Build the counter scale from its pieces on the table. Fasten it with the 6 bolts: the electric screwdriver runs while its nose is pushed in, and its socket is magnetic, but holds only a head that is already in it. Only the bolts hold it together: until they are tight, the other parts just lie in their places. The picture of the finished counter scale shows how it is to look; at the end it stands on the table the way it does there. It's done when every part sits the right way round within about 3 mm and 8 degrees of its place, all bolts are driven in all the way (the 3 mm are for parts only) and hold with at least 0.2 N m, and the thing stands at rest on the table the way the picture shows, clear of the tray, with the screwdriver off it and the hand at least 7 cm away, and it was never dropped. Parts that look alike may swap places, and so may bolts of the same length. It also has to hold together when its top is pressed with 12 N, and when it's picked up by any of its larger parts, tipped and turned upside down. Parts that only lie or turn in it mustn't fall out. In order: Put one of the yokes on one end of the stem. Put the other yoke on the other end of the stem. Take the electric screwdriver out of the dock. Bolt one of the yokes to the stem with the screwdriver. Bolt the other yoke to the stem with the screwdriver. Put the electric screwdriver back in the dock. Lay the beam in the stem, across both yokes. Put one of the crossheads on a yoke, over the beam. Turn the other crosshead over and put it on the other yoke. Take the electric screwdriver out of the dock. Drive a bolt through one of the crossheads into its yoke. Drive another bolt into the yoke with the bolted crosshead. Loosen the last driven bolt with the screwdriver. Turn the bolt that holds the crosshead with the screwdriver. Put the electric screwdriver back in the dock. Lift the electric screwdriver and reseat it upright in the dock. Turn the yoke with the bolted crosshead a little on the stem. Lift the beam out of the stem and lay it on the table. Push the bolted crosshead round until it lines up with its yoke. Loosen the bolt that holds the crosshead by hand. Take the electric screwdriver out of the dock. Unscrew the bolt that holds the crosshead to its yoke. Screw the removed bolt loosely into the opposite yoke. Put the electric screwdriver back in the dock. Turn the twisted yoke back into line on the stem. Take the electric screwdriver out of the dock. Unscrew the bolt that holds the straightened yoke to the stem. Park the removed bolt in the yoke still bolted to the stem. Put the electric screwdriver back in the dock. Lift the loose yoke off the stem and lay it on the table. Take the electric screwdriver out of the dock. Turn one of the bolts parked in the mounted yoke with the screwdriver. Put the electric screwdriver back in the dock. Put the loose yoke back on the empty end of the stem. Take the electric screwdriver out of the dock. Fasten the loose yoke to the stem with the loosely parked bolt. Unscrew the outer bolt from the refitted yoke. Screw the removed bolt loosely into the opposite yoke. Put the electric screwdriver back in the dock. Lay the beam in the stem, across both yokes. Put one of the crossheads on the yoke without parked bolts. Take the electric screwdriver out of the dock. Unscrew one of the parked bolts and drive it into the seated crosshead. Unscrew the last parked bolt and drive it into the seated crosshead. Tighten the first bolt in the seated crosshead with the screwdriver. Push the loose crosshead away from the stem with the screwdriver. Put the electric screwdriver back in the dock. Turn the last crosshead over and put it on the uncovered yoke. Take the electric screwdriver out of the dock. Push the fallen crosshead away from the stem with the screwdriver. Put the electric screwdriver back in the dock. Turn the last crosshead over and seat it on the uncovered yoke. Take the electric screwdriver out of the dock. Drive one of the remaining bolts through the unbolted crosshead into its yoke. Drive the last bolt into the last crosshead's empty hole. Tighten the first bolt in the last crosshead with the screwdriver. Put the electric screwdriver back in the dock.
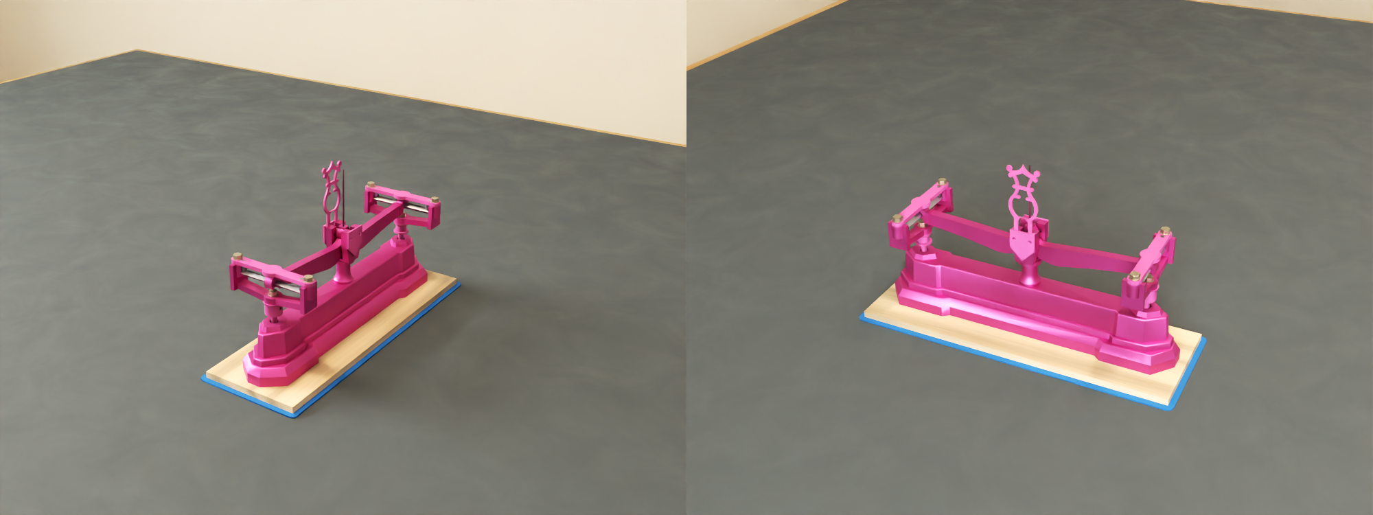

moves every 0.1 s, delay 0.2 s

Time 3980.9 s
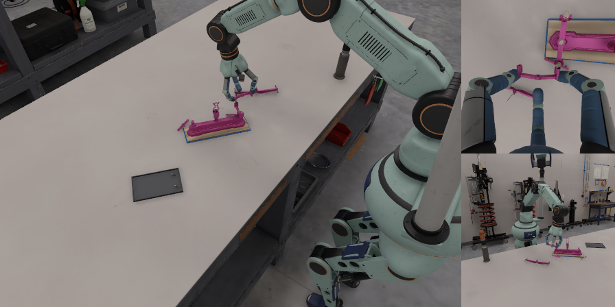C546 R505690502523597504404522519045t500459647i533522646m492505640e553587455

Rt499519495
Rt499519495
Rt499519495
R500501499500499501500t499519495
R500501499499499502500t499519495
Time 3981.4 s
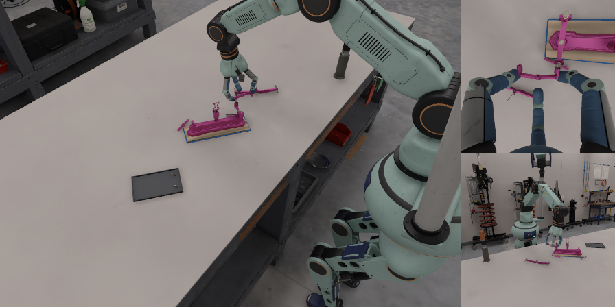C546 R505690502523597504404522519045t500459647i533522646m492505640e553587455

R501501499499500503500t499519495
R502502500499500504500t499519495
R501501499499500503500t499519495
R501501499499500502500t499519495
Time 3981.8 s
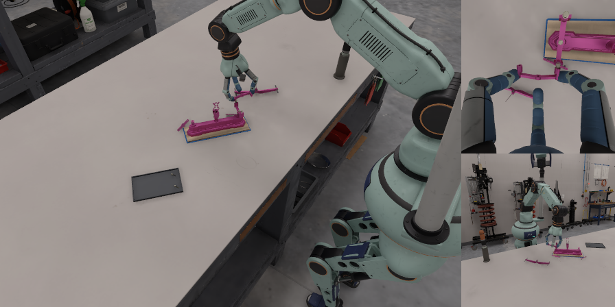C546 R505690502520598503404519519045t500459647i533522646m492505640e554585456

Rt499519495
Rt499519495
R500500499t499519495
Rt499519495
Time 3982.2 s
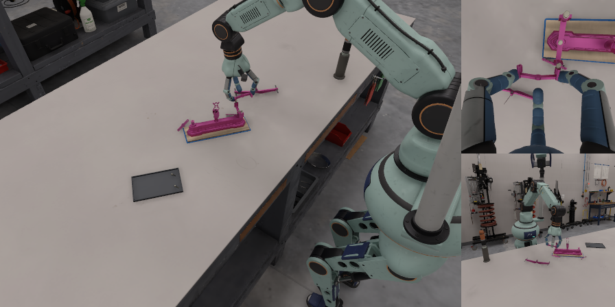C546 R505690502517599502403516519045t500459647i533522646m492505640e555584456

Rt499519495
Rt499519495
Rt499519495
Rt499519495
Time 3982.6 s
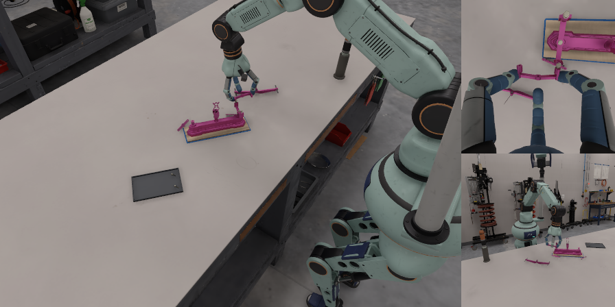C546 R505690502517599502403516519045t500459647i533522646m492505640e555585456

Rt499519495
Rt499519495
R500500499500500501500t499519495
R501501499499500502500t499519495i488476494
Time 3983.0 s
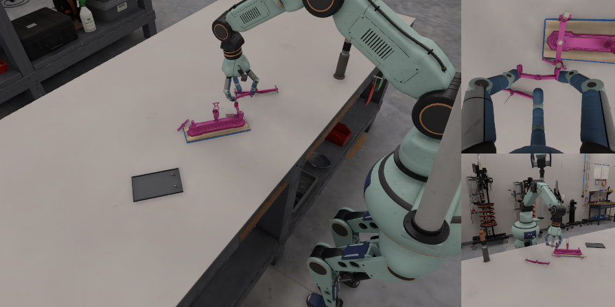C546 R505690502517599502403516519045t500459647i533522646m492505640e555585456

R501501500499499503500t499519495
R501501500499499503500t499519495
R501501499499500503500t499519495
R501501499499500503500t499519495i487476493
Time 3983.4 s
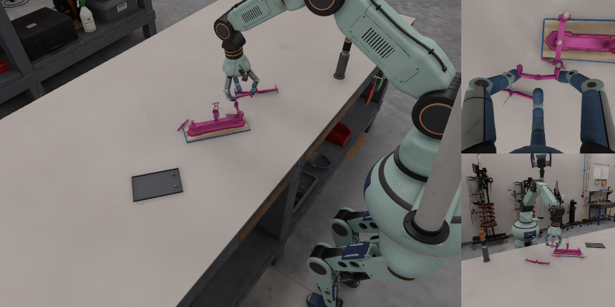C546 R505691502513599501403513518045t500459647i534522646m492505640e556583456

Rt499519495
Rt499519495
Rt499519495
Rt499519495
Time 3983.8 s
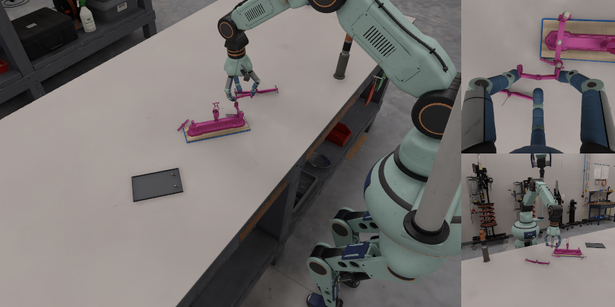C546 R505691502510599500402510518045t500459647i533522646m492505640e557582457

Rt499519495
Rt499519495
Rt499519495
Rt499519495
Rt499519495
Rt499519495
Rt499519495
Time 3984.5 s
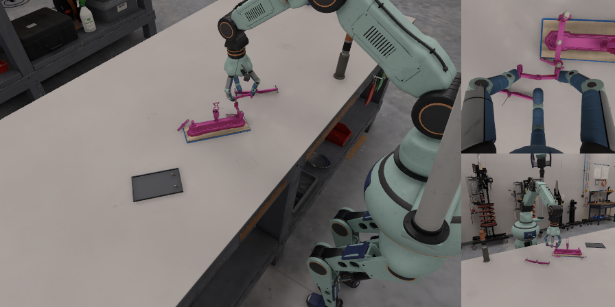C546 R505691502510599500402510518045t500459647i534522646m492505640e557582457

R501501499499500501500t499519495
R501501499499500503500t499519495
R501501499499500504500t499519495
R501501499499499503500t499519495
R501501500499499503500t499519495
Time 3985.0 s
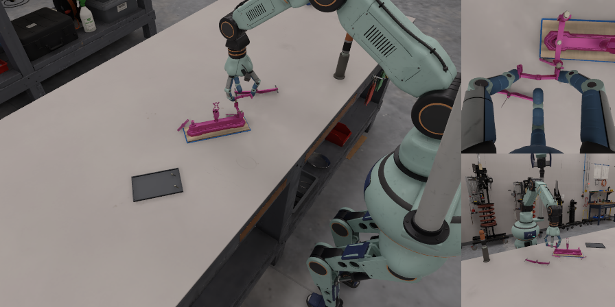C546 R505691502508600499402508518045t500459647i533522646m492505640e558581457

R501501500499500502500t499519495
Rt499519495
Rt499519495
Rt499519495
